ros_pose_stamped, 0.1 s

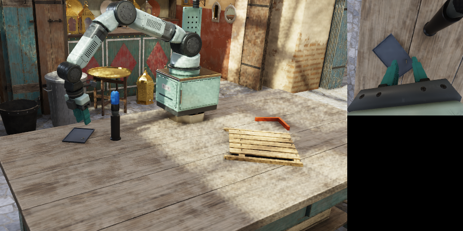R 22 -557 90, -10 25 -96, 92 39 0, 36. Camera 1392 -1048 645, -77 54 -35, 56 83 4
pose: {position: {x: 0.0223, y: -0.5567, z: 0.0899}, orientation: {x: -0.545, y: -0.827, z: -0.074, w: 0.112}}
gripper: {position: 0.0361}

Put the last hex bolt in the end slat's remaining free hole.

pose: {position: {x: 0.0232, y: -0.5571, z: 0.0559}, orientation: {x: -0.546, y: -0.827, z: -0.071, w: 0.111}}
